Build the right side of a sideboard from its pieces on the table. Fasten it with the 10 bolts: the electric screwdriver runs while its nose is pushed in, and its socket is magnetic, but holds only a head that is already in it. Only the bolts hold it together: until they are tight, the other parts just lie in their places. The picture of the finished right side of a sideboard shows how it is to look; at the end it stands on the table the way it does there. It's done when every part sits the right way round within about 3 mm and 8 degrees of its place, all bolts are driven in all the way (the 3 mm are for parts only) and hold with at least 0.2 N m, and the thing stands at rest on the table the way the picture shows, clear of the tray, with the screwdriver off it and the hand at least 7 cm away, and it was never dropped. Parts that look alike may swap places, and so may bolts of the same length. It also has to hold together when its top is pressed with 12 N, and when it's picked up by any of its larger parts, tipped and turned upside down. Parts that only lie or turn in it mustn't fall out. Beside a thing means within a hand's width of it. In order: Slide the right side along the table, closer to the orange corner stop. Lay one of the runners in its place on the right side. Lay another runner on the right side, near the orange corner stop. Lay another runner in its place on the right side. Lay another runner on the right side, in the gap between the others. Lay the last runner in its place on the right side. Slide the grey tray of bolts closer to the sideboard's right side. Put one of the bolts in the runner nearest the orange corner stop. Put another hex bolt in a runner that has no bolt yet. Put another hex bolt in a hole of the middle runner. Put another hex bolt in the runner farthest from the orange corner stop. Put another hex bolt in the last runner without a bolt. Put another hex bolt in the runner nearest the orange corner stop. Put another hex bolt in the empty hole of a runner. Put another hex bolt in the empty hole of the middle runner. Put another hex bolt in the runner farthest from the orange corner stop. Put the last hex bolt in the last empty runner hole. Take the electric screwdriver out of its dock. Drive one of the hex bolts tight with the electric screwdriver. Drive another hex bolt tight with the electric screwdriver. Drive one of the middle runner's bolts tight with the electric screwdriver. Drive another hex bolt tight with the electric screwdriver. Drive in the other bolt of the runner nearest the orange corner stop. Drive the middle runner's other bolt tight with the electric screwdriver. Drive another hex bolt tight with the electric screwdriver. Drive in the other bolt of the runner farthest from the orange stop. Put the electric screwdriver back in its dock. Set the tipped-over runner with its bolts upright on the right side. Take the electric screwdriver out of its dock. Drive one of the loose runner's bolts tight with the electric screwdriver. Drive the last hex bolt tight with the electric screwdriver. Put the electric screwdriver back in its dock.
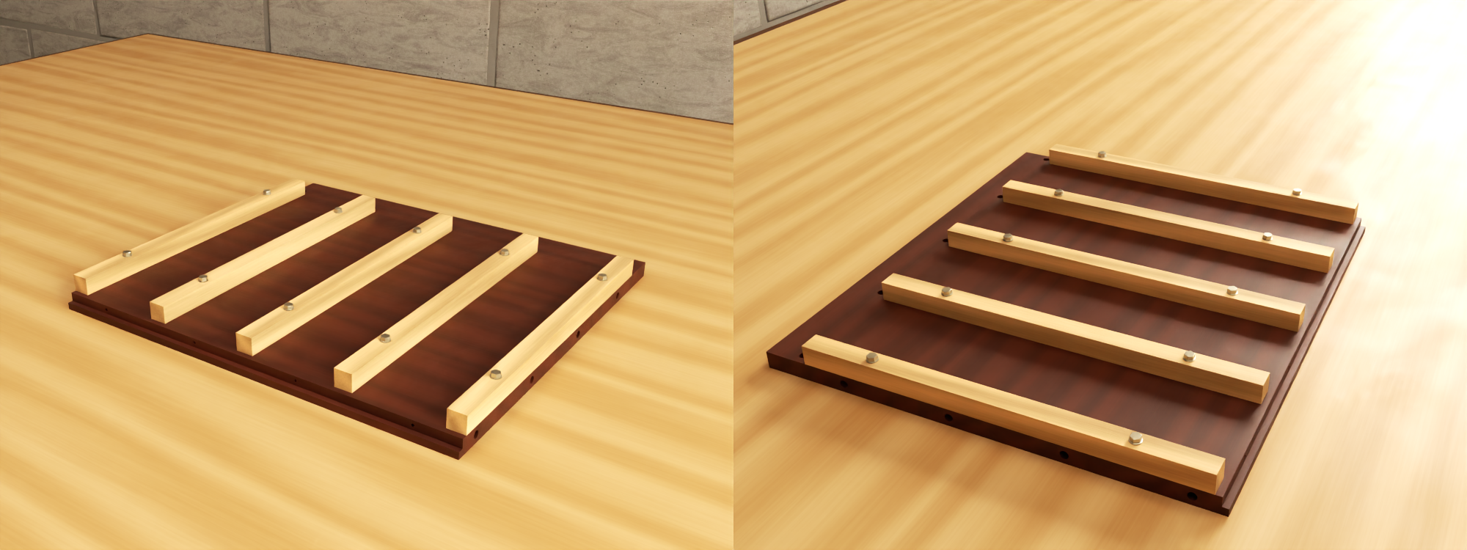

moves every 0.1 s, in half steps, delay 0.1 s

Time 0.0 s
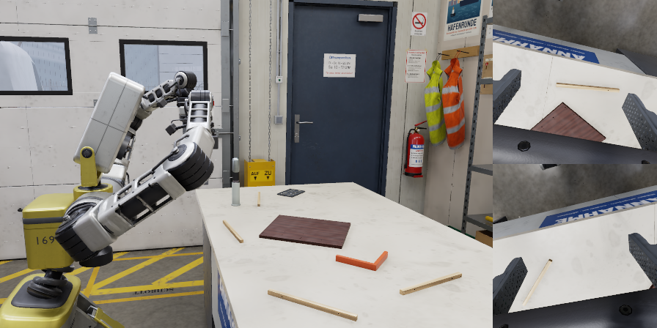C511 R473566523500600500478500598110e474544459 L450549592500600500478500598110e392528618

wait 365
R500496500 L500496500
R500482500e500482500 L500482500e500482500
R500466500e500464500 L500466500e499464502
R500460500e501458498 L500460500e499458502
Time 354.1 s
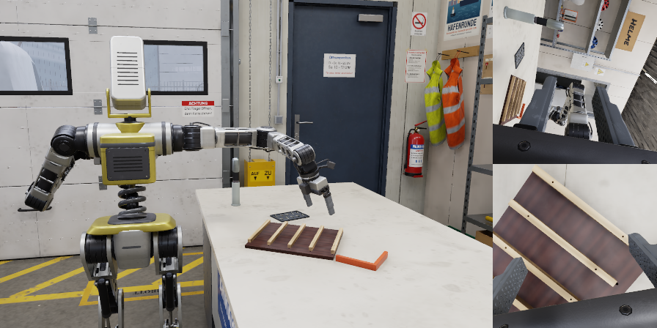C511 R569607592532593519552500414110e521549647 L362570692598500522500400500040e301606618

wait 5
R500502500 L500502500
R500510500e500510500 L500510500e500510500
R500526500e500528500 L500526500e500528500
R500542500e500544500 L500542500e499544502
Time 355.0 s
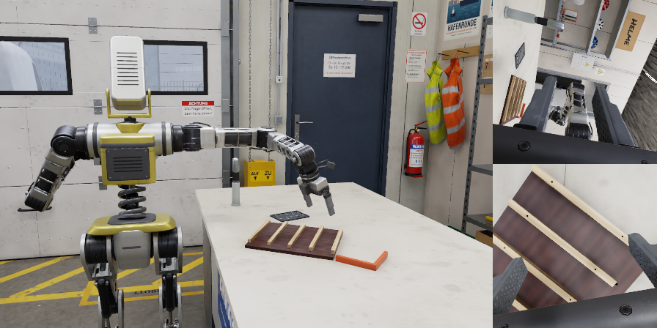C511 R569608592532593519552500414110e521549646 L362571692598500522500400500040e301606618

R500550500e500552500 L500550500e499552502
R500552500e500556500 L500552500e499556502
R500550500e500552500 L500550500e497556503
R500542500e500544500 L500542500e496550505
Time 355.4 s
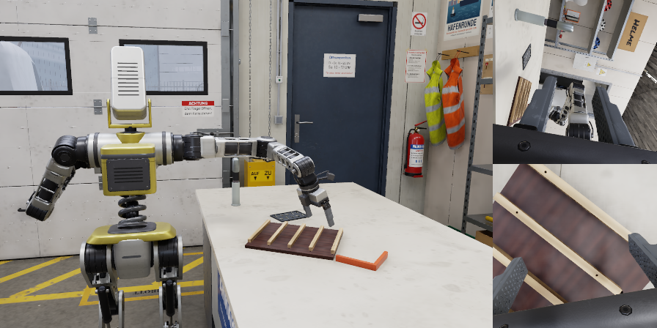C511 R569619592532593519552500414110e521560646 L362581692598500522500400500040e301617618

R500530500e500530500 L500530500e493536505
hold
hold
hold
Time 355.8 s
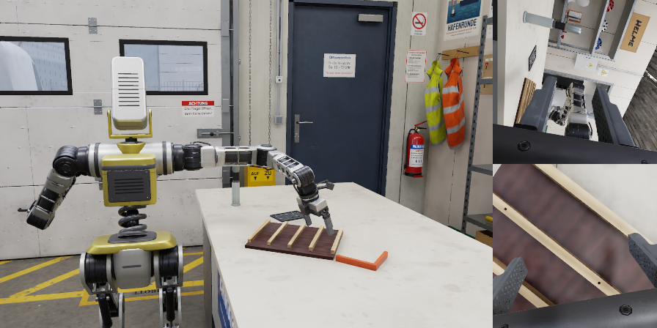C511 R569626592532593519552500414110e521567646 L362588692598500522500400500040e300624618

hold
hold
hold
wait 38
R499496504500498500500
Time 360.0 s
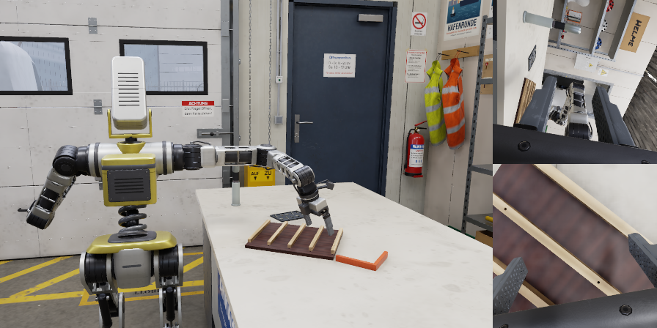C511 R569626592532593519552500414110e521567646 L362588692598500522500400500040e300624618

R500488513503494500500
R498476524504486498500
R497462539506480499494
R495452550507474498500
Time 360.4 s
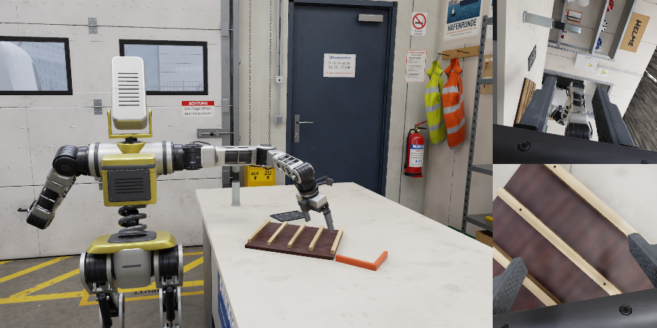C511 R569623595532592522556501417110e520567648 L362588692598500522500400500040e300624618

R493444559508468499493
R492442563510466498500
R494446565510464498494
R493454559511466499500
